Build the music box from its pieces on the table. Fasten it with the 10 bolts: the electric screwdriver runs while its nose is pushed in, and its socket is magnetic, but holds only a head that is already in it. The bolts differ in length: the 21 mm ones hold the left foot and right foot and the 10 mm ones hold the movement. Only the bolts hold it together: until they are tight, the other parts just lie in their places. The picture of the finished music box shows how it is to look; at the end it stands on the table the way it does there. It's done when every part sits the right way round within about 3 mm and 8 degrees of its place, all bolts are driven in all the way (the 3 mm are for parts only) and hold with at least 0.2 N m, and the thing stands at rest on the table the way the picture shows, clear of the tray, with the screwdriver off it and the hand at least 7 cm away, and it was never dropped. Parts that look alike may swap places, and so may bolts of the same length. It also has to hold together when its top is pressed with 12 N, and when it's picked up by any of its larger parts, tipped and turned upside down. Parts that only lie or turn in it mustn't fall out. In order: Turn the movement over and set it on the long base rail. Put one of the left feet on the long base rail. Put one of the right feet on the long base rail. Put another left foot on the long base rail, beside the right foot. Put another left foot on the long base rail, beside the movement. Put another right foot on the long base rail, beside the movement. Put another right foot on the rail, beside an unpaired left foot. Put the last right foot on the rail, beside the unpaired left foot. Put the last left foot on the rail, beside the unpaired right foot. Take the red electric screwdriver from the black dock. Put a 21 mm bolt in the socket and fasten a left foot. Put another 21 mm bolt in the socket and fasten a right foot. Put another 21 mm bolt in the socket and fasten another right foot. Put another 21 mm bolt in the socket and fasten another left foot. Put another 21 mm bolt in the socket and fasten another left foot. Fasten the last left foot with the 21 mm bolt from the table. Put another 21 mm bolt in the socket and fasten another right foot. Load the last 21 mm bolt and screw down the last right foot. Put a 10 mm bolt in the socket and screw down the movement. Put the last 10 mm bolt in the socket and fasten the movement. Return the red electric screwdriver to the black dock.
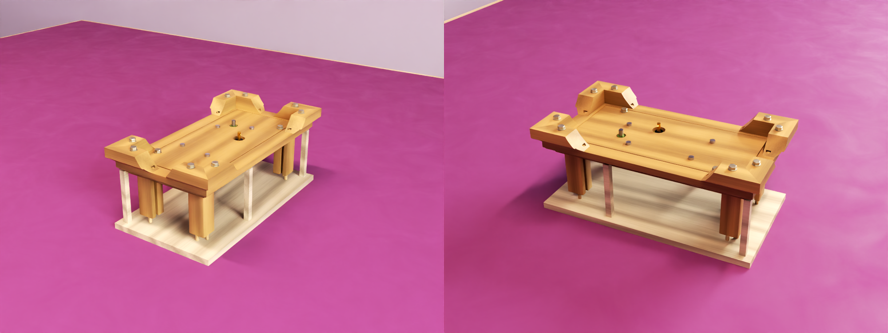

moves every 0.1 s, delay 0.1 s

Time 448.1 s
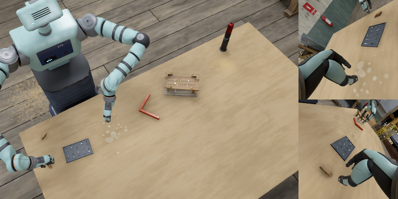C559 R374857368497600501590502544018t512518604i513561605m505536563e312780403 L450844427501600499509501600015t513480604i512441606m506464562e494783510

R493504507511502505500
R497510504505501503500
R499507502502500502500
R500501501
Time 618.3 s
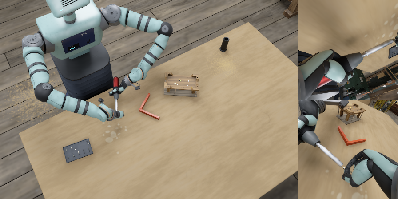C559 R457858437472592529596524516000t515535590i516545591m505538553e381782429 L447851471416486447525404486000t512466601i517460602m504463601e526796542

Lt503480491
R499499500500498500500
R500500500502495500500
R500499501503493500500
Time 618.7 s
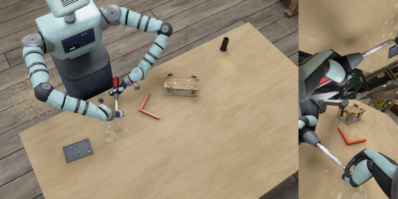C559 R457858437472591529596524517000t515535590i516545591m505538553e381782429 L447851471416486447525404486000t512466601i517460602m504463601e526796542

R500497500503492500500
R500497501502494500500
hold
R498499501
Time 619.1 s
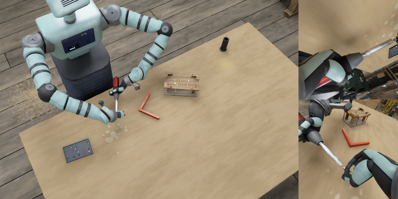C559 R458857437468590530593523528000t515535590i516545591m505538553e384785431 L447851471416486447525404486000t512466601i517460602m504463601e526796542

hold
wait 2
Ri501496499
hold
hold
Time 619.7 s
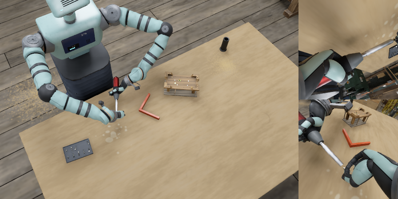C559 R458858437468590530593524528000t515535590i516545591m505538553e384785431 L447851471416486447525404486000t512466601i517460602m504463601e526796542

Ri500495498
Rt500504499i501494496
hold
hold
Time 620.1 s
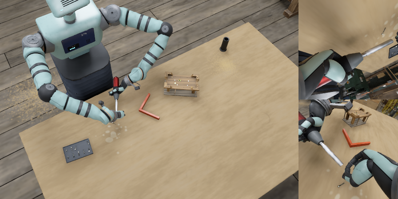C559 R458858437468590530593524528000t515537589i516545592m505538553e384785431 L447851471416486447525404486000t512466601i517460602m504463601e526796542

hold
hold
hold
hold
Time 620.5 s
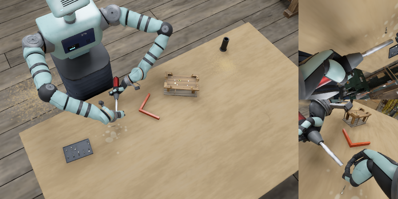C559 R458858437468590530593524528000t515537589i517544591m505538553e384785431 L447851471416486447525404486000t512466601i517460602m504463601e526796542

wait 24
R499498501
R499498502500498499500
R498498501500500500500
hold
hold
